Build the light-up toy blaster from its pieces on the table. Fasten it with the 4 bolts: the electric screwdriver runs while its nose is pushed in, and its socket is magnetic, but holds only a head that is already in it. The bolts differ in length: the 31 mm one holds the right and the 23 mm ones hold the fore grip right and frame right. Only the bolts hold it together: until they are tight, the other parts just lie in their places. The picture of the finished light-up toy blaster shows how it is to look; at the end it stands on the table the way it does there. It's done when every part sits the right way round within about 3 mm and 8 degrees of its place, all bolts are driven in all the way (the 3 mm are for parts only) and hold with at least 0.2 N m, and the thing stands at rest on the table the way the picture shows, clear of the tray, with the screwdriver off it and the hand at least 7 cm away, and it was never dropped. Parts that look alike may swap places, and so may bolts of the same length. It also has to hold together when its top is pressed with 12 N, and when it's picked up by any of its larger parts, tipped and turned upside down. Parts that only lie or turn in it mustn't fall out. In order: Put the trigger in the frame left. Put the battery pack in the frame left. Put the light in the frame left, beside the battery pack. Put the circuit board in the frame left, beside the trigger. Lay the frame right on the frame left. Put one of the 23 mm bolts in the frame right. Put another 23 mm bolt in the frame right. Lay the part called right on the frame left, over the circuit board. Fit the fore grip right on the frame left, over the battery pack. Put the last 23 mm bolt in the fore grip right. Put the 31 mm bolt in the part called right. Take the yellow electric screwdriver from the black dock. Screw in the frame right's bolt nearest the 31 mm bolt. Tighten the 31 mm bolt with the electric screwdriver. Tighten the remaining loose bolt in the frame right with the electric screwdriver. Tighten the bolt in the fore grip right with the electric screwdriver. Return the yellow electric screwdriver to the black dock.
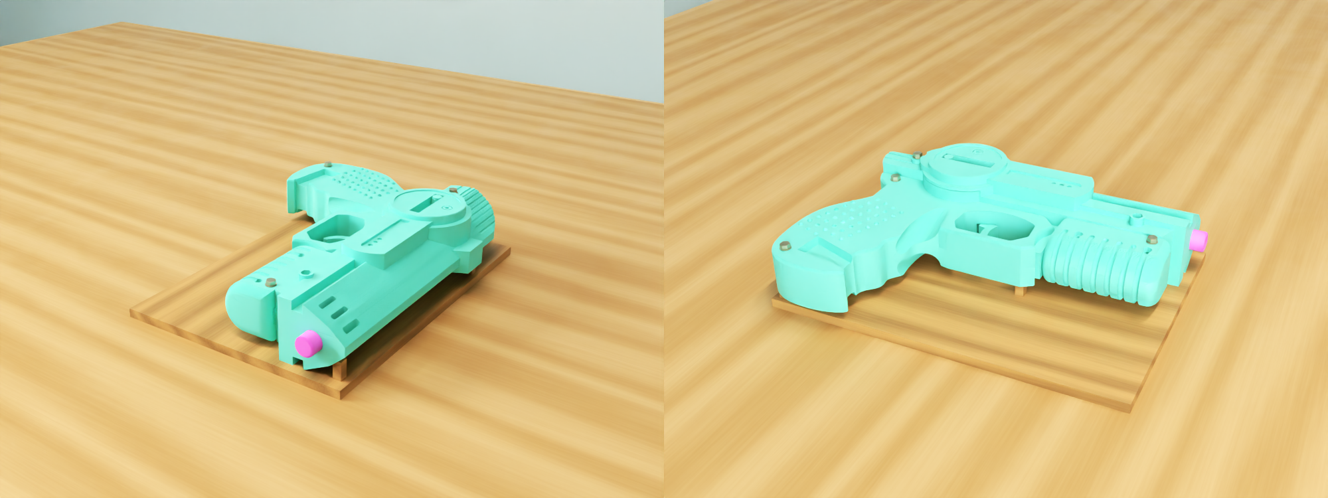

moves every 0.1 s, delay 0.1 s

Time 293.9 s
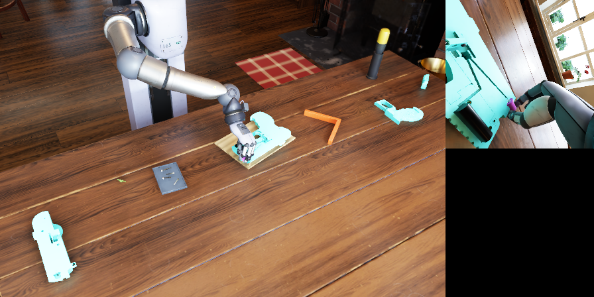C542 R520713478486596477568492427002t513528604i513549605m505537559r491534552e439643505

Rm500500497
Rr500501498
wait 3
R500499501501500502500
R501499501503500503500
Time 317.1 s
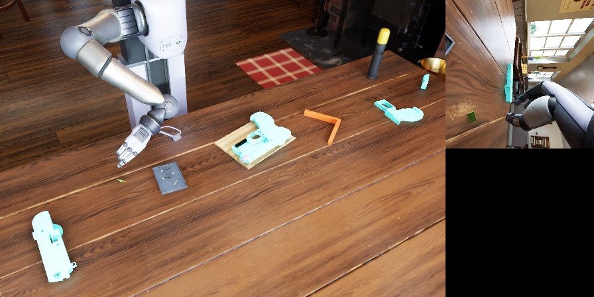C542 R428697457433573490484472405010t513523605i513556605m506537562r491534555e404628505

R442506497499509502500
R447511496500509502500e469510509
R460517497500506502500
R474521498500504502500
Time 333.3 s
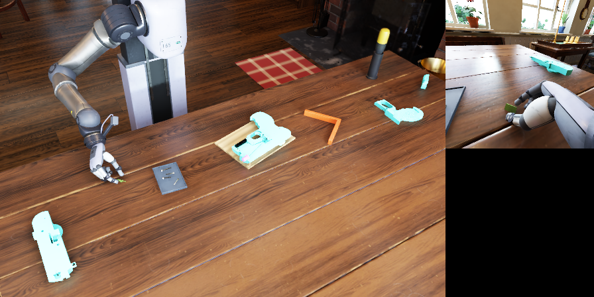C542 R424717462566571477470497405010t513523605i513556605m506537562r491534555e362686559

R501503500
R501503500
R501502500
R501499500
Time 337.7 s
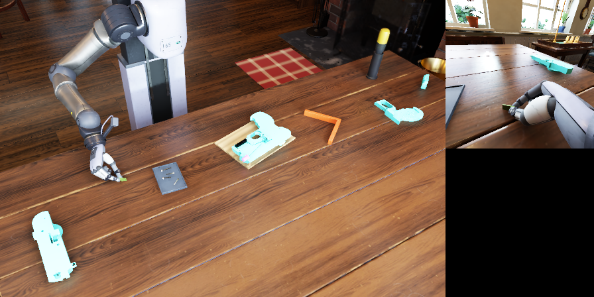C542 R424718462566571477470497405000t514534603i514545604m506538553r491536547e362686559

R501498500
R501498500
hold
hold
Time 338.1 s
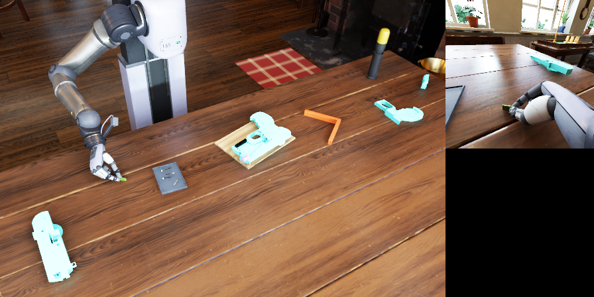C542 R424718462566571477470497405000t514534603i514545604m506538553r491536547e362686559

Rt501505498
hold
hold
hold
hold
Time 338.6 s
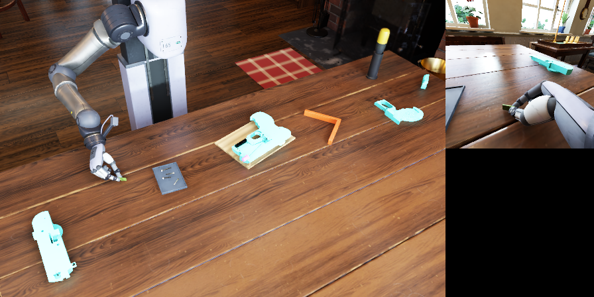C542 R424718462566571477470497405000t514534603i514545604m506538553r491536547e362686559

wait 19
R501498500
R501490500
R501478500
R504465501500498501500
R508457502501495503500
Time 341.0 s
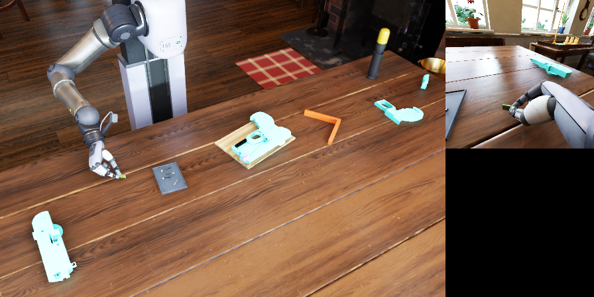C542 R424713462566571477470497405000t514534603i514545604m506538553r491536547e361685559

R516460505501489505500
R524470508501484507500
R530482509500481509500
R533489509499480509500
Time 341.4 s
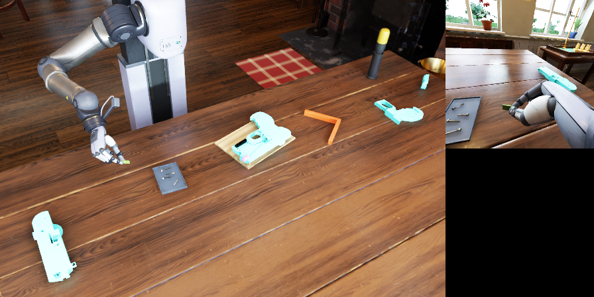C542 R430701464564576486483496401000t514534603i514545604m506538553r491536547e357677553

R533494509499480509500
R532496510499480509500
R532497510498480510500e503453467
R532497510498480510500
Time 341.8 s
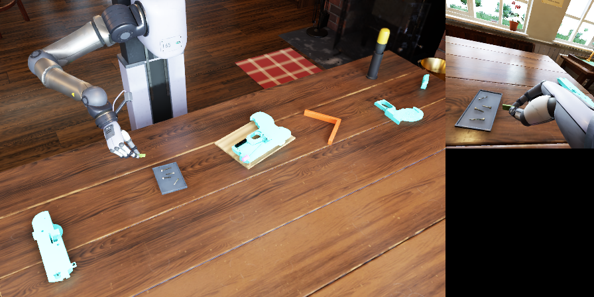C542 R442699468556583500509494401000t514534603i514545604m506538553r491536547e357665542

R533497510497480509500e515431462
R533497510497480509500e523430464
R532497510496480508500
R533497511496480508500i501495498
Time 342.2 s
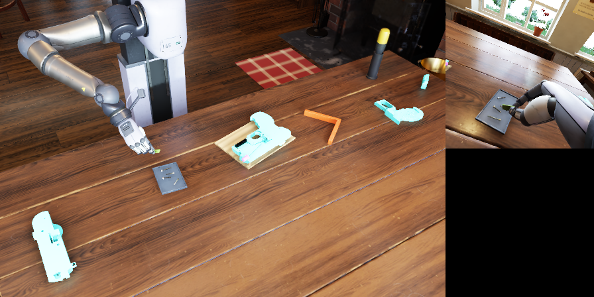C542 R452698472545589510534493406000t514534603i514545604m506538553r491536547e361643529

R533497510495480508500
R534497510495480508500
R534497510494480507500
R533498511494480507500
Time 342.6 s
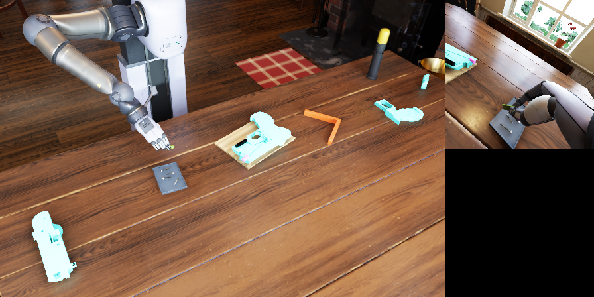C542 R464698476532594514556493418000t514534603i514544604m506538553r491536547e374626520

R533497511493480506500
R532497512493480506500
R532497512492480505500
R532497512492480505500
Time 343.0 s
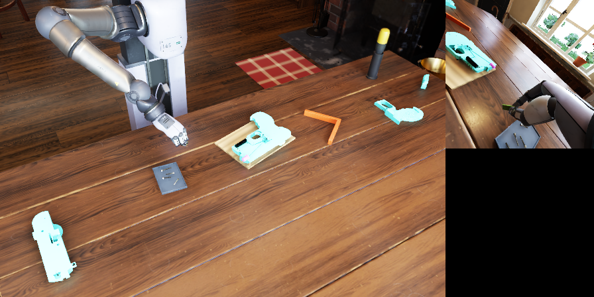C542 R475697480521597513576492435000t514534603i514544604m506538553r491536547e387618514

R532498512492480505500
R532498512491480504500t501505498
R532499512491480503500
R532499512491480502500
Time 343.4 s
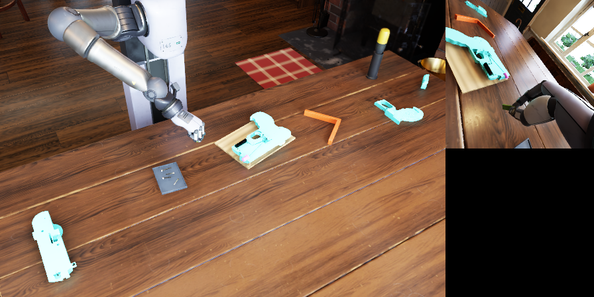C542 R486697483513599507590491457000t514534603i514544604m506538553r491536547e396617511

R532499512491480502500
R532498512490480502500
R532497513490480501500
R532497513491480500500
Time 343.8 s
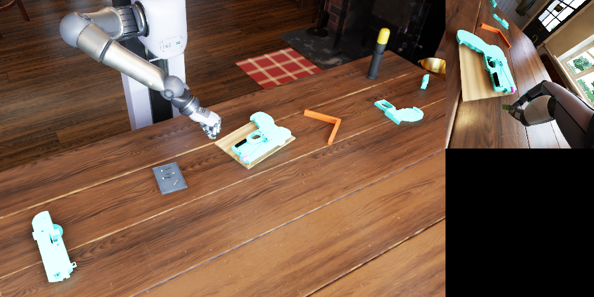C542 R497697487510600498598490481000t515534603i514544604m506538553r491536547e405620507

R531498513491480500500
R530499512490480499500
R529500512490480498500
R529499512491480498500
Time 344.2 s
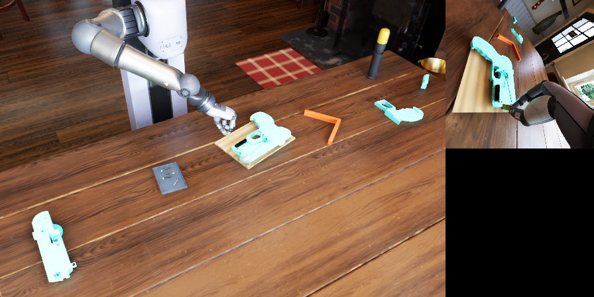C542 R508696491511599489599490507000t515534603i514544604m506538553r491536547e412623505

R530499513491480497500
R531498513491480497500
R531499513491480496500
R531499512491480496500
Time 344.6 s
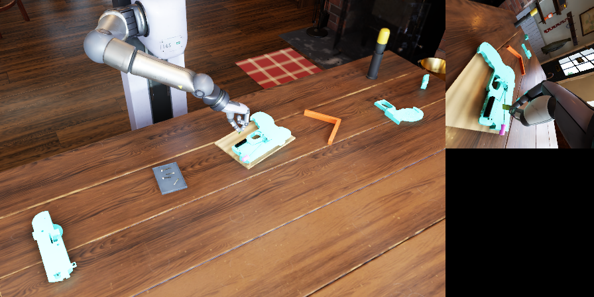C542 R519696495518597482594489533000t515534603i514544604m506538553r491536547e419629503

R530500511491480495500
R530500512491480495500
R529502512492481495500t501505499
R527504511493482495500
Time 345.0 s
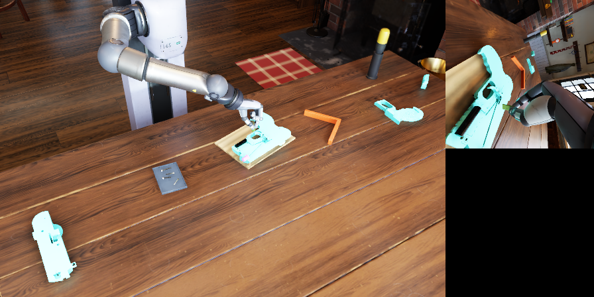C542 R530696499528593477582489556000t515534603i514544604m506538553r491536547e427637503

R522510509494485496500e518525503
R516516507495489496500
R510519504497494498500
R505519502498497499500
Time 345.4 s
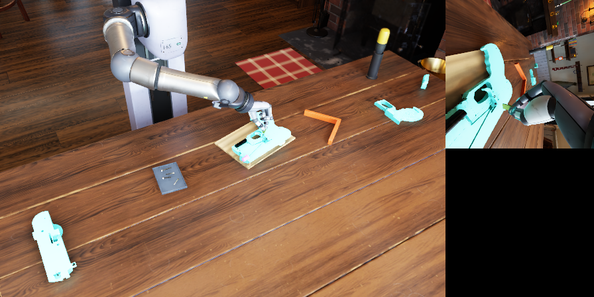C542 R538700502537590477571489570000t515534604i514544604m506538553r491536547e434645504

R502513501
hold
Rt500506498
hold
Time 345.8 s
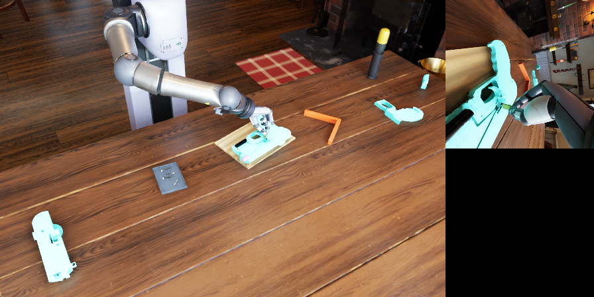C542 R538705501537590476569490571000t515534604i514544604m506538553r491536547e436649504

hold
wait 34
R499500501501500500500
R498501500502499501500
R497502498503499501500
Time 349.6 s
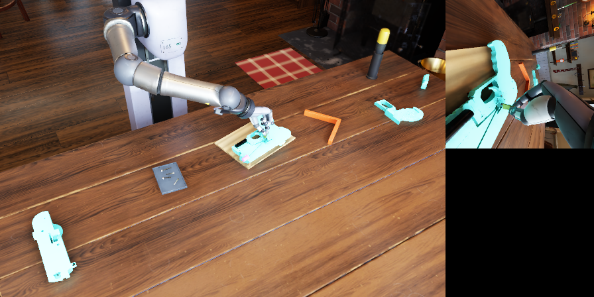C542 R538705502537590477569490571000t515535604i514545604m506538553r491536547e436649504

R498502498503499502500
R498502498503499502500
R498501499
R498500500502500501500
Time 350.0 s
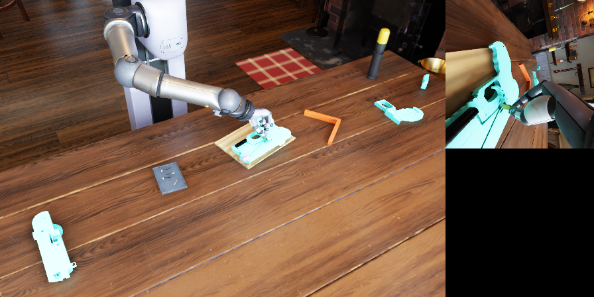C542 R537706501536591480569488572000t515535604i514545604m506538553r491536547e436650505

hold
hold
R500500501
hold
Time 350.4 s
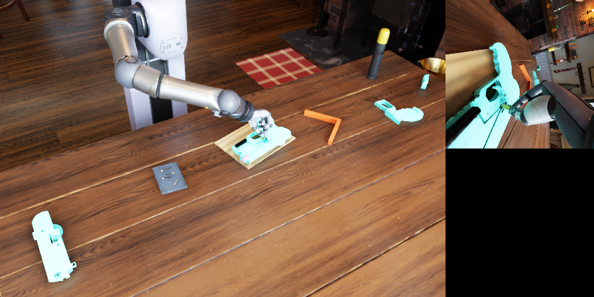C542 R537706501535592482569488571000t515535604i514545604m506538553r491536547e436651505

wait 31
R500501501500499499500
R500503501
R501503501500499499500
R502502501
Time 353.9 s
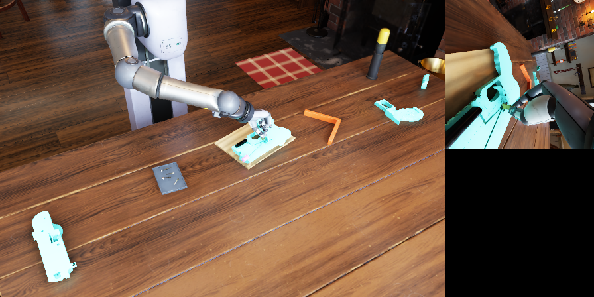C542 R537707501536592483568487572000t515535604i514545604m506538553r491536547e436652505

R502501501
R502501501
R502501501
R502501501
